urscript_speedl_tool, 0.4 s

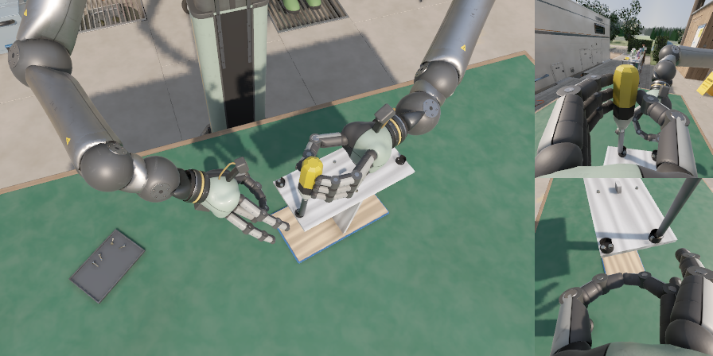R 8 690 335, 78 61 14, 27 -13 -95, 0, tips 0 -8 128, 23 77 145, 0 4 130, -23 78 145. L 86 524 300, -83 -2 -56, -56 1 83, 27, tips 0 24 144, 23 -21 146, 0 -20 146, -23 -20 147. Base. Camera 1634, 2 87 49, 100 -2 0

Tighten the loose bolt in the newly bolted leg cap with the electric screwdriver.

speedl(in_tool([0.000, 0.000, 0.000, 0.00, 0.00, 0.00]), a=5) # right
rq_move(255) # right
set_thumb([0.000, 0.000, 0.000]) # right
set_index([0.000, 0.000, 0.000]) # right
set_middle([0.000, 0.000, 0.000]) # right
set_ring([0.000, 0.000, 0.000]) # right
speedl(in_tool([0.015, -0.001, 0.002, 0.00, 0.00, 0.00]), a=5) # left
rq_move(231) # left
set_thumb([0.000, 0.000, 0.000]) # left
set_index([0.000, 0.000, 0.000]) # left
set_middle([0.000, 0.000, 0.000]) # left
set_ring([0.000, 0.000, 0.000]) # left
set_base([0.000, 0.000, 0.000])
